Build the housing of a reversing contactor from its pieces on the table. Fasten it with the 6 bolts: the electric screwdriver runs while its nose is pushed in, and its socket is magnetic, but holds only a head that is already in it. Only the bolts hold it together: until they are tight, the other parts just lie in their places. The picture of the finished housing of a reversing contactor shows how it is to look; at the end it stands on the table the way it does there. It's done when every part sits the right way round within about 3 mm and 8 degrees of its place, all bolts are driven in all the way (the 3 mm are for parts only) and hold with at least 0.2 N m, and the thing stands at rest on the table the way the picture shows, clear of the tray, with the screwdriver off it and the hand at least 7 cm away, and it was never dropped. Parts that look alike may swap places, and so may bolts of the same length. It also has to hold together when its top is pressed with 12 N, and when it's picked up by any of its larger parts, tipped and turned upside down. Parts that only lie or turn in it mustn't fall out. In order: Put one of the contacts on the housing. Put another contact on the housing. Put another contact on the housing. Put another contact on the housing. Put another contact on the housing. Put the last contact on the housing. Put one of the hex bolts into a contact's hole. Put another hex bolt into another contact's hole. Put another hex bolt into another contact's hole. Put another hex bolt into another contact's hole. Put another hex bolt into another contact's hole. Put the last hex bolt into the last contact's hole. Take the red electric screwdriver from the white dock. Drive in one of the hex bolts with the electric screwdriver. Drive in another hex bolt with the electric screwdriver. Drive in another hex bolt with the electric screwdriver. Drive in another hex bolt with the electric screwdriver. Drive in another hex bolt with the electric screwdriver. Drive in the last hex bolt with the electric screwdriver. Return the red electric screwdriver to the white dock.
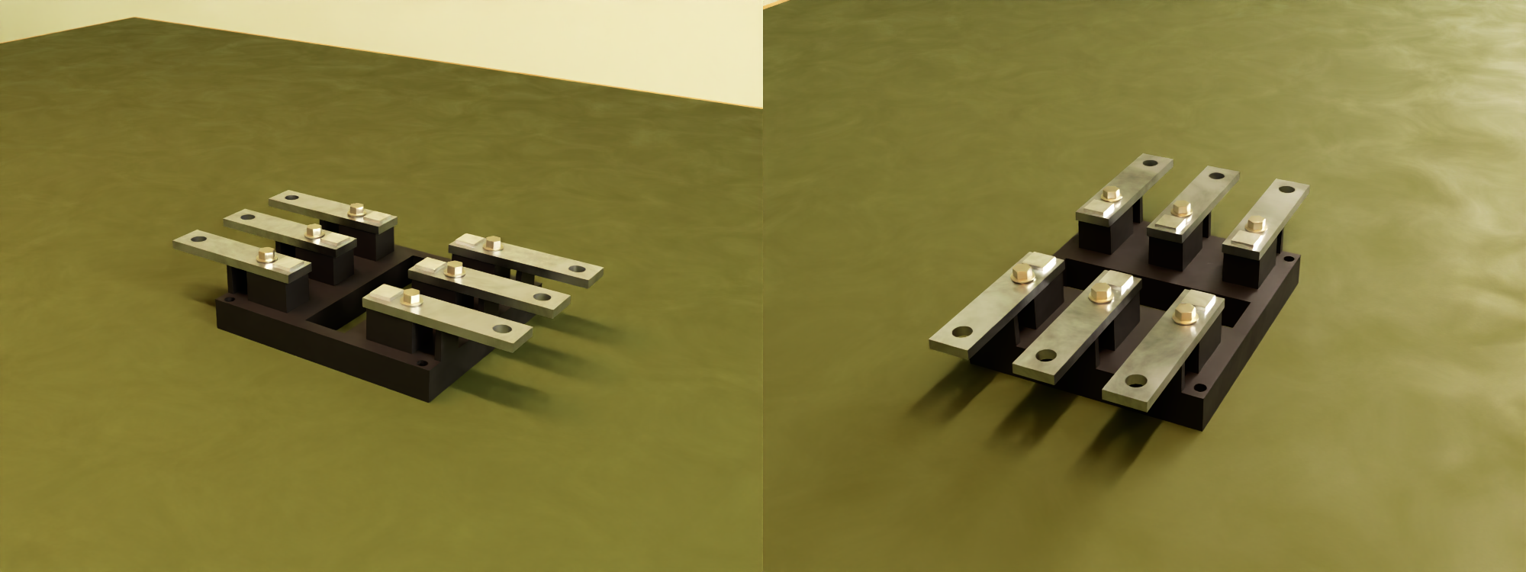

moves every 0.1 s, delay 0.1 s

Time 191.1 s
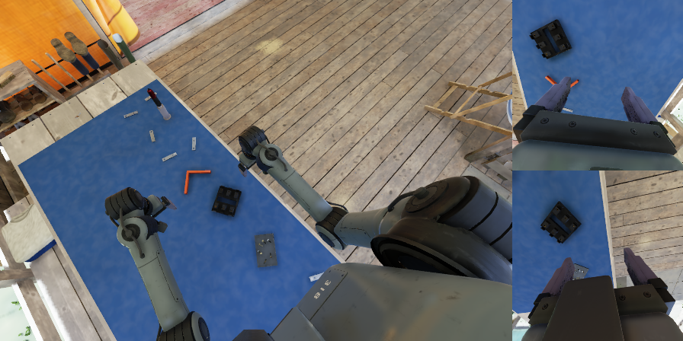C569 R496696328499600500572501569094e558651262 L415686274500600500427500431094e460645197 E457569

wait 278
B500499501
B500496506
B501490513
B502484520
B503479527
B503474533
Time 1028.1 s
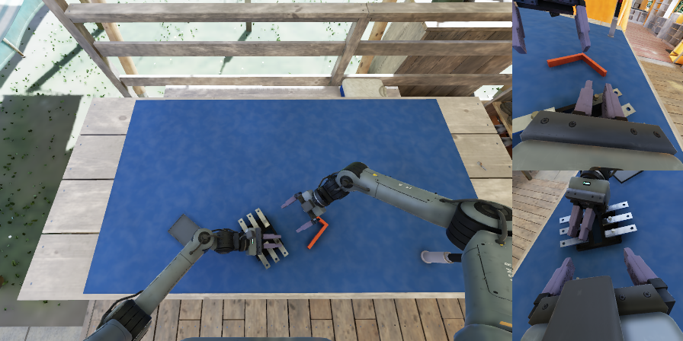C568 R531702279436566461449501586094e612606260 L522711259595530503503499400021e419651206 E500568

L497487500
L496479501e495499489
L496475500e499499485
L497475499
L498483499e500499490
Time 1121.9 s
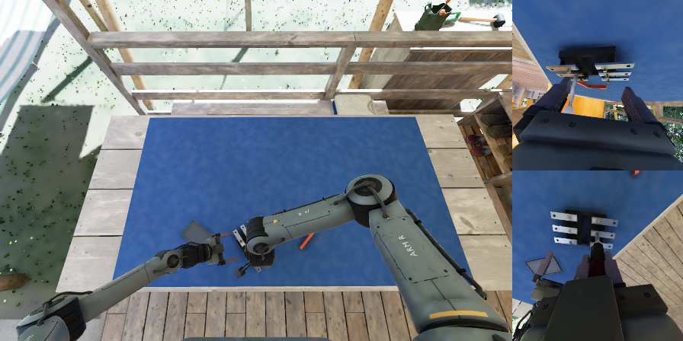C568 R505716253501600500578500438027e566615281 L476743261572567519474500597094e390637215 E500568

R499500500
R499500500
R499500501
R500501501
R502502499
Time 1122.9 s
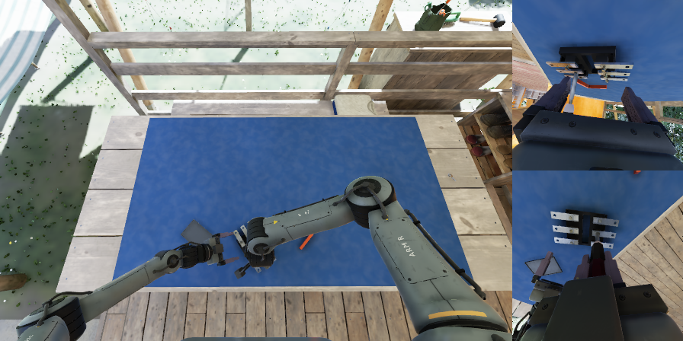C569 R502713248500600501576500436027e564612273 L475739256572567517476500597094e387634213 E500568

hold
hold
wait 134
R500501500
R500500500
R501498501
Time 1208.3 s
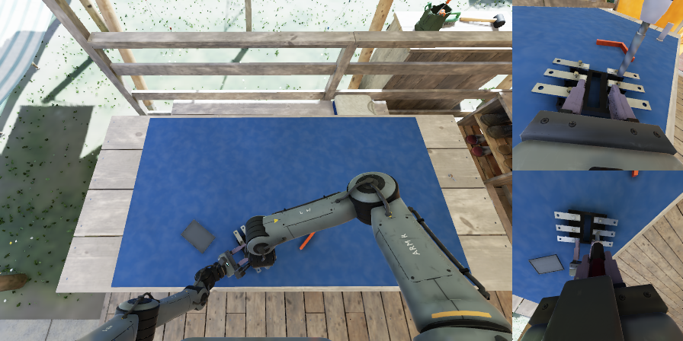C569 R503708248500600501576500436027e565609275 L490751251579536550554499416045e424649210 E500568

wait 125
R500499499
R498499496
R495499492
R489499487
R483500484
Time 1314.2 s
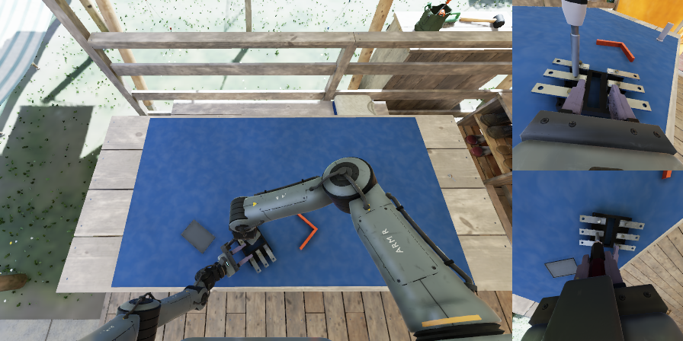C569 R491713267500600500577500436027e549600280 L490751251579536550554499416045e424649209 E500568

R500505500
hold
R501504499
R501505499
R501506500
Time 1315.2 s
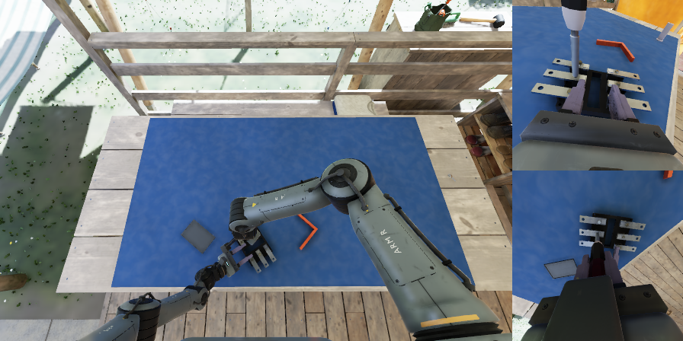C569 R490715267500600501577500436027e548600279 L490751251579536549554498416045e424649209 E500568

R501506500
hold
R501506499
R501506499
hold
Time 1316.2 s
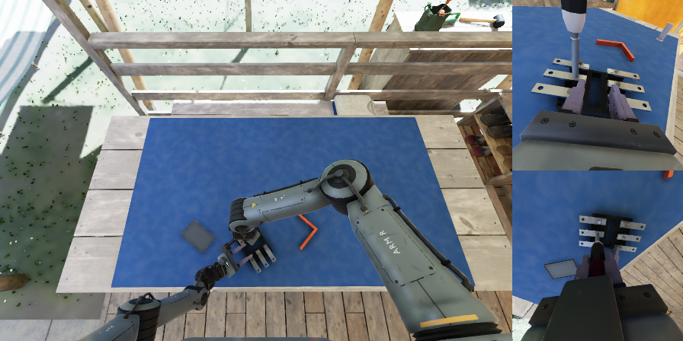C569 R490715267500600501577500436027e548601279 L490751251579536549554498416045e424649209 E500568

R501506500
hold
R501506499
R501506499
hold
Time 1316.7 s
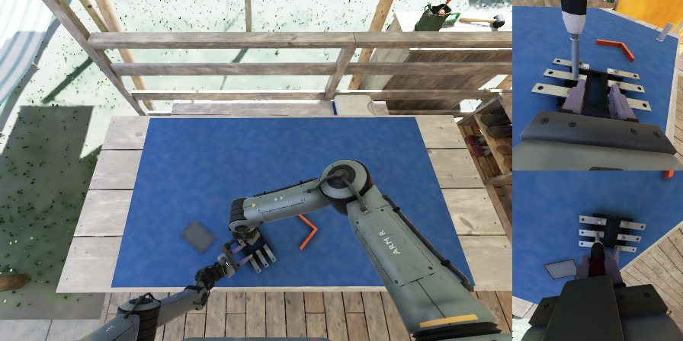C569 R490716267500600501577500436027e548601279 L490751251579536549554498416045e424649209 E500568

hold
hold
R501506500
hold
hold
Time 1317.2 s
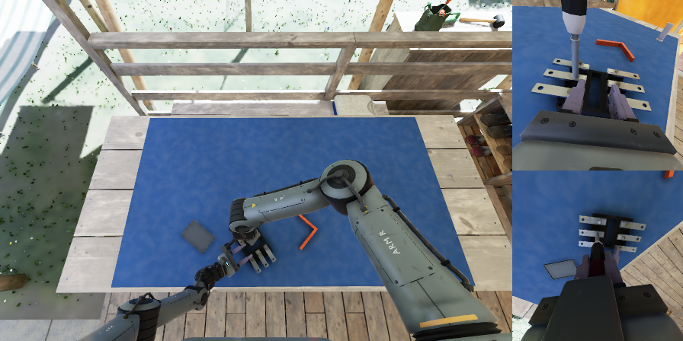C569 R490716267500600500577500436027e548601279 L490751251579536550554498416045e424649209 E500568

hold
hold
hold
Re491493502
hold
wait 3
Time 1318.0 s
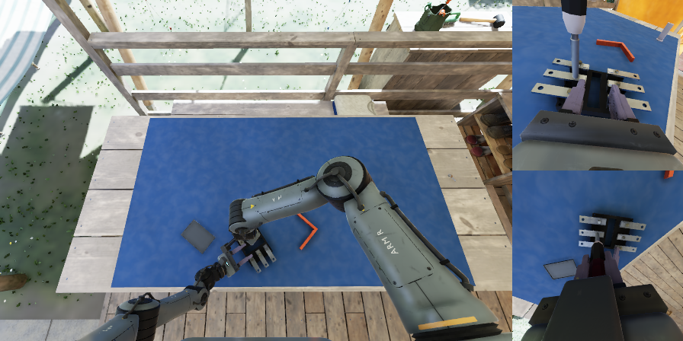C569 R490715267500600501577500436027e545598280 L490751251579536550554498416045e424649210 E500568

hold
hold
R501504500
R501502500
R501499500
R502497501
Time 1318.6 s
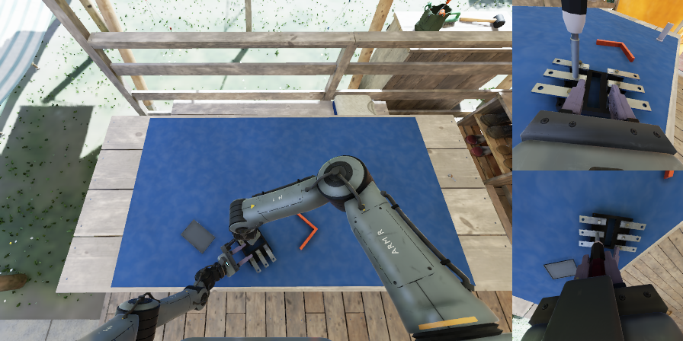C569 R491715267500600501577500436027e546598280 L490751251579536550554498416045e424649210 E500568

R502496501
R501494500
R500492500
R500493500
R500496499
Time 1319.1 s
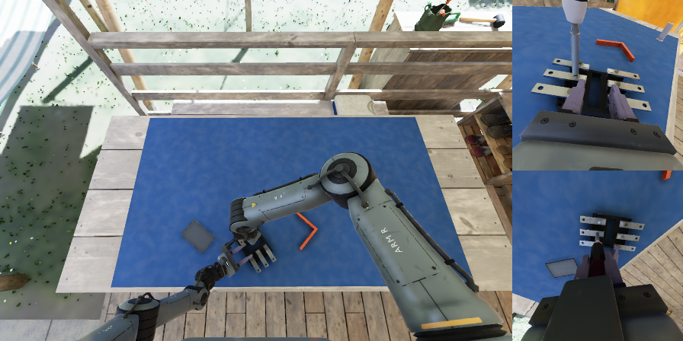C569 R491712267500600501576500435027e547596281 L490751251579536550554499416045e424649210 E500568

hold
hold
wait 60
R500498500
R502495501
R506493504
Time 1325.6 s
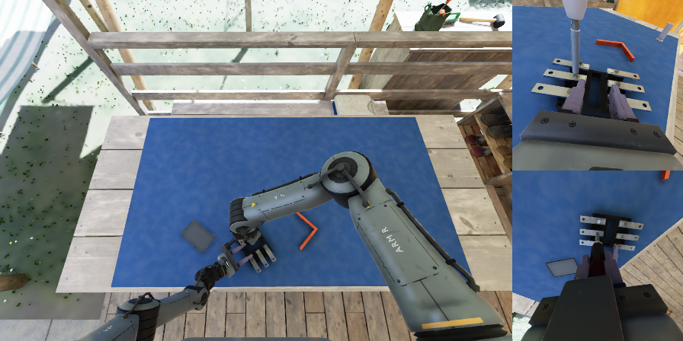C569 R491711267500600501576500435027e547596281 L490751251579536550554499416045e424649210 E500568

R513493509
R519495513
R518499512
R512503507
R505506503
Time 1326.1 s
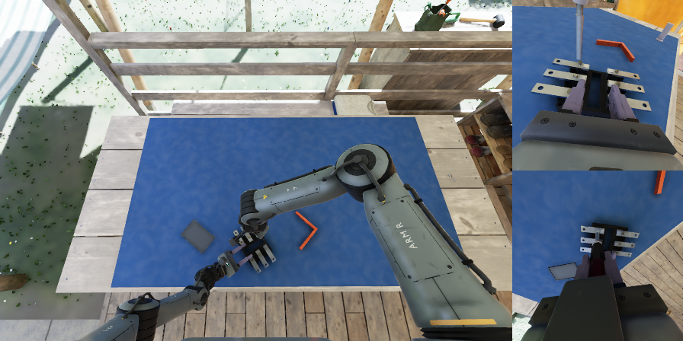C569 R499709272500600501576500435027e554592283 L490751251579536550554499416045e424649210 E500568

R501506500
hold
hold
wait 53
R501499499
hold
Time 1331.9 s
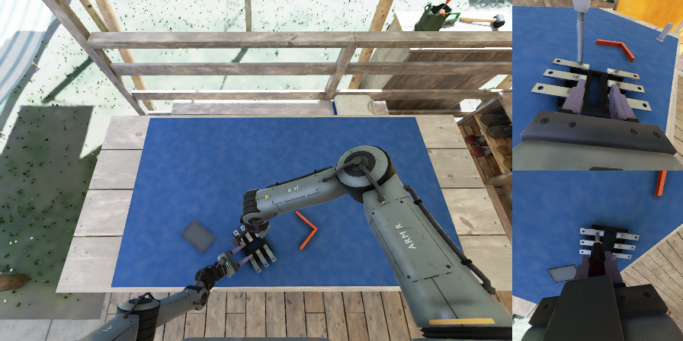C569 R499711272500600501576500435027e554593283 L490751251579536550554499416045e424649210 E500568

R501499500
hold
R500499500
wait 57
R500502500
R500504500
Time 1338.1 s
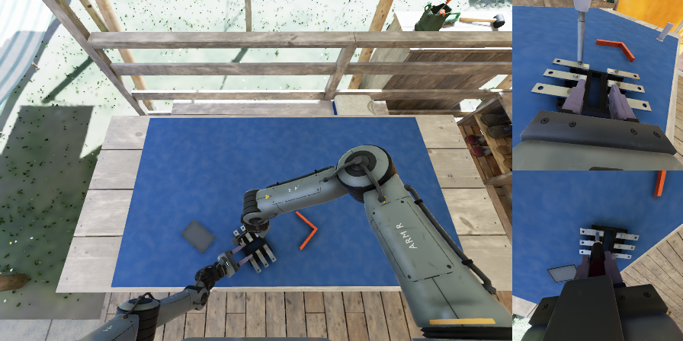C569 R500711272500600501576500435027e555593283 L490751251579536550554499416045e424649210 E500568

R500504499
R500504499
R501504499
R501504499
R501505500
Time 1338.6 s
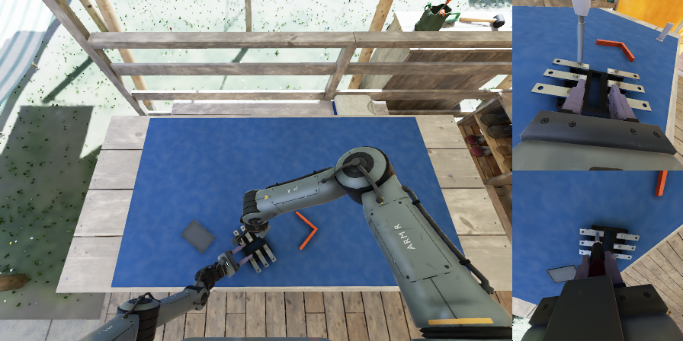C569 R499712272500600500576500436027e554594282 L490751251579536550554499416045e424649210 E500568

hold
R500504500
R501505500
hold
R501504499
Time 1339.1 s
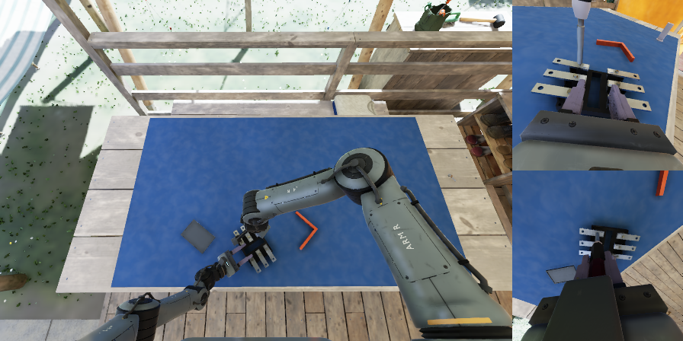C569 R499713272500600500576500436027e554594282 L490751251579536550554498416045e424649210 E500568

hold
R501504500
R501505500
hold
R501504499
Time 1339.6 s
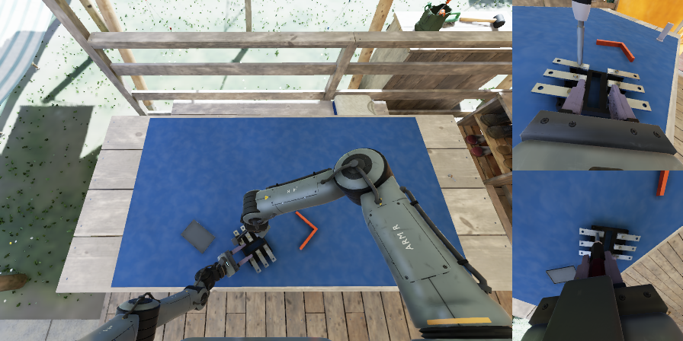C569 R499714272500600500577500436027e554595282 L490751251579536550554498416045e424649210 E500568

R501505499
hold
R501505499
hold
R501506499
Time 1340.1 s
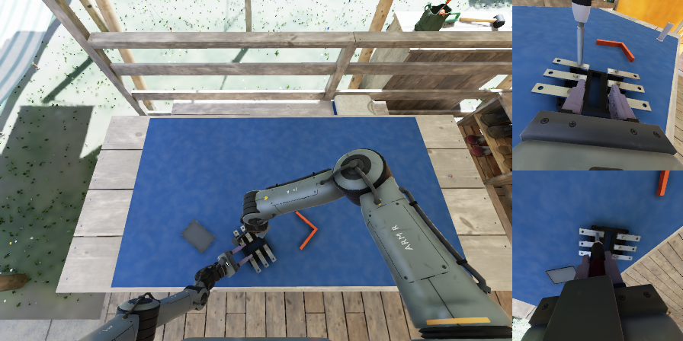C569 R499715272500600500577500436027e554595282 L490751251579536550554498416045e424649210 E500568

hold
hold
R501506499
hold
hold
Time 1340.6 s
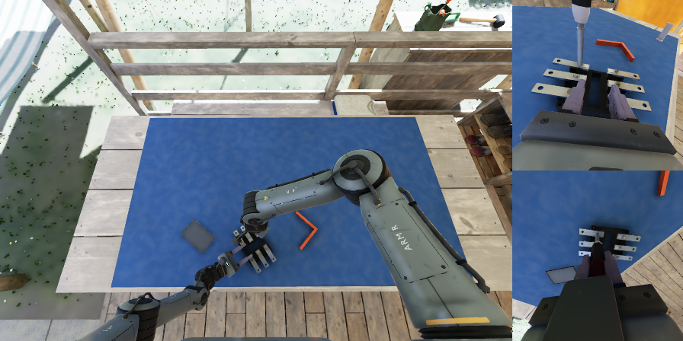C569 R499715272500600500577500436027e553595282 L490751251579536550554498416045e424649210 E500568

R501506499
hold
R501506499
hold
R501506499
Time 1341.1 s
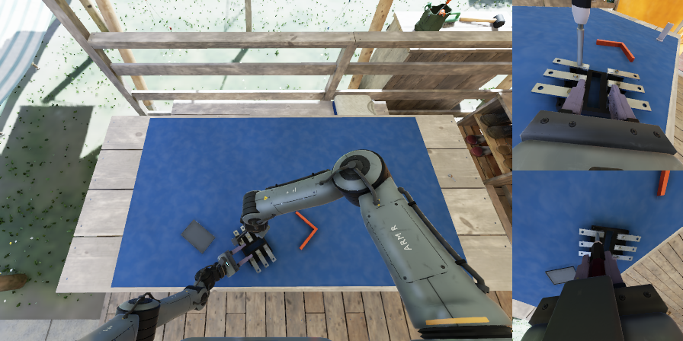C569 R499715272500600500576500436027e553596282 L490751251579536550554498416045e424649210 E500568

hold
R502506499
hold
hold
R501506500
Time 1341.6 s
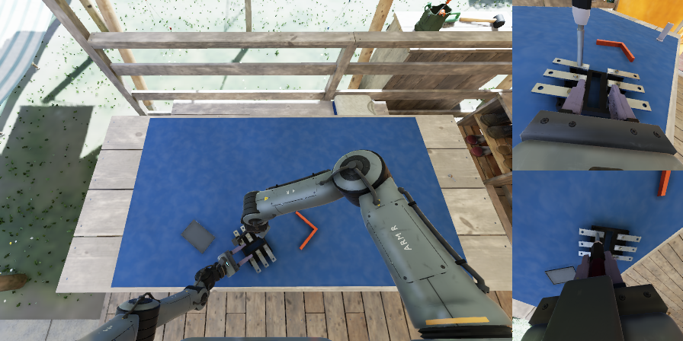C569 R499715272500600501577500436027e553596282 L490751251579536550554499416045e424649210 E500568

hold
hold
hold
Re496500500
hold
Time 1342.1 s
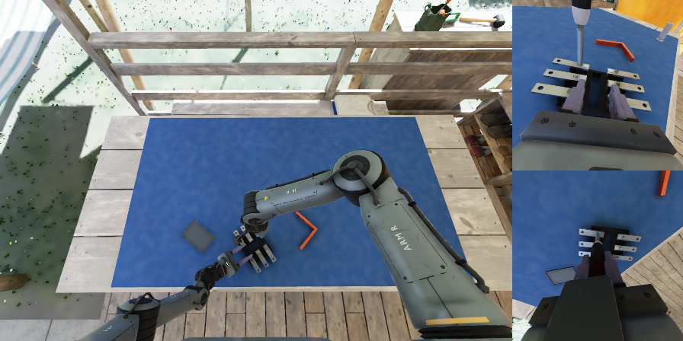C569 R499715272500600500576500436027e553596282 L490751251579536550554498416045e424649210 E500568

hold
hold
hold
hold
hold
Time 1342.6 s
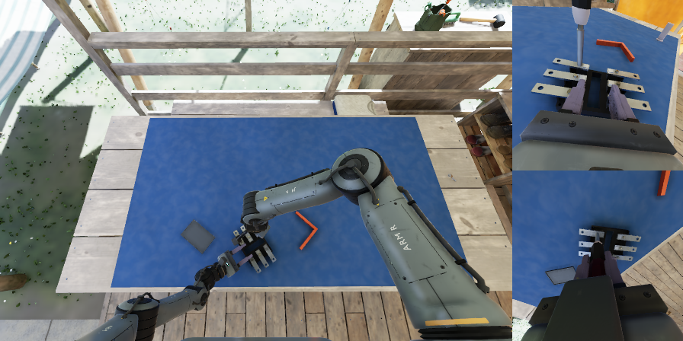C569 R499715272500600500577500436027e552594282 L490751251579536550554498416045e423649210 E500568

R501504499
R501501499
R501498499
R500496499
R501495499
R501493499
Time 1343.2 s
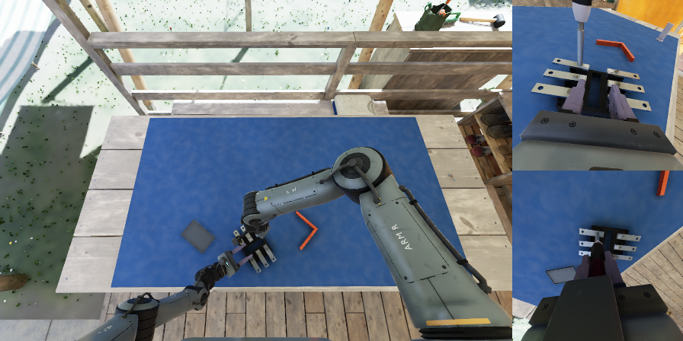C568 R501718278500600501578501438027e554598289 L492754257577536552556499417045e426653213 E500568

R501492499
R500494499
R500497500 L498506499
hold
hold
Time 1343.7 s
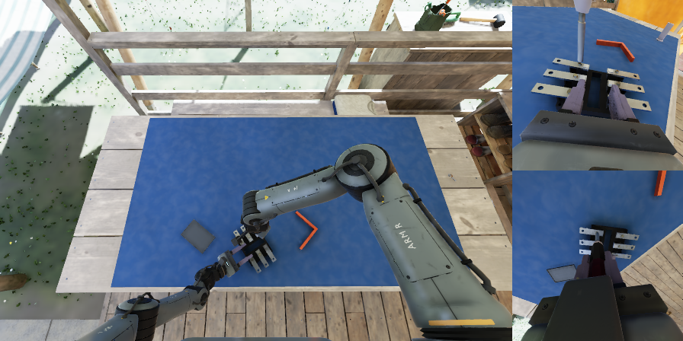C569 R500711272500600501576500435027e554592283 L490751251579536550554499416045e424649210 E500568

hold
L498505499
hold
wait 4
L498506499
hold
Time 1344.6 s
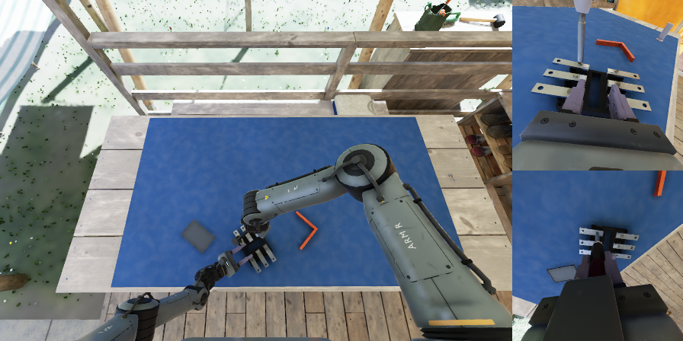C569 R500711272500600501576500435027e554592283 L490751251579536550554499416045e423649210 E500568

hold
L498505499
hold
hold
hold
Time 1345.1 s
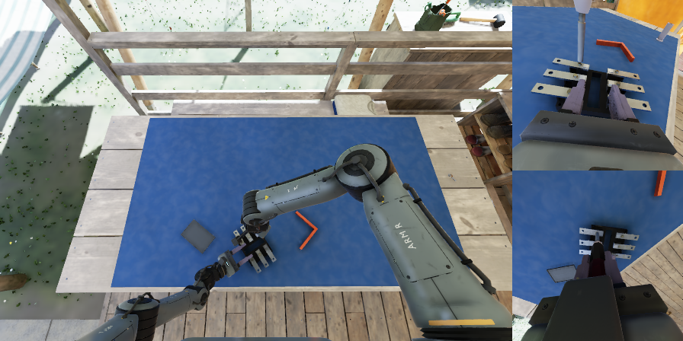C569 R500711272500600501576500435027e554592283 L490750251579536550554499416045e423649210 E500568

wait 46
L498504499
L497503499
L497500499
L497496499
L493493496
L486493491
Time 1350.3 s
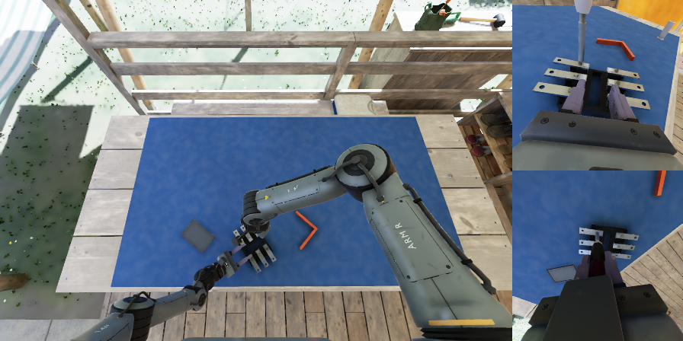C568 R501715277500600501578500438027e555596290 L491754256577538552556499417045e422652214 E500568

L477496484
L472498480
L470498479
L471497481
L478498485
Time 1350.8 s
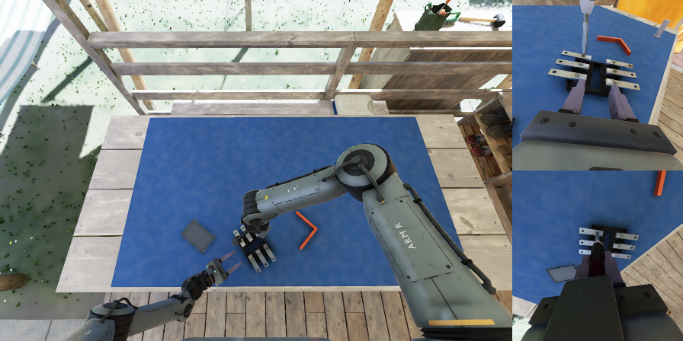C568 R501715277500600501578500438027e555596290 L478751248577538551556499417045e411649211 E500568

L487499491
L494500496
L498500499
hold
hold
